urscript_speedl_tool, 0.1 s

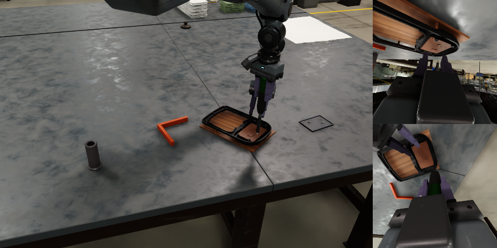R 259 543 978, 1 100 0, 67 0 -74, 31. L 274 681 1084, -25 72 -65, 93 0 -36, 34. Base. Camera 758, 0 56 83, 100 0 0

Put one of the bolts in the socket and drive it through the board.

speedl(in_tool([-0.006, -0.013, 0.063, 0.01, -0.01, 0.04]), a=5) # right
rq_move(255) # right
speedl(in_tool([0.000, 0.000, 0.000, 0.00, 0.00, 0.00]), a=5) # left
rq_move(163) # left
set_base([0.000, 0.000, 0.00])
